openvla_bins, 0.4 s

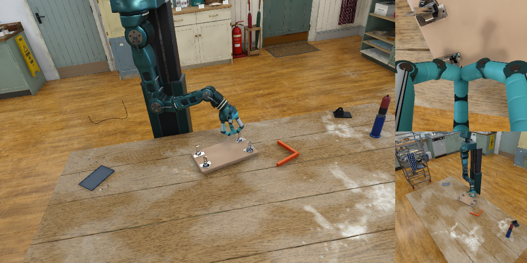R 180 10 1341, 30 82 49, -85 -1 53, 0, tips 0 -8 136, 7 4 136, -8 5 136. Base. Camera 870, -11 -82 -56

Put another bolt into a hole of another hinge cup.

138 137 143 126 123 125 0 128 128 128 128 128 128 128 128 128 128 128 128
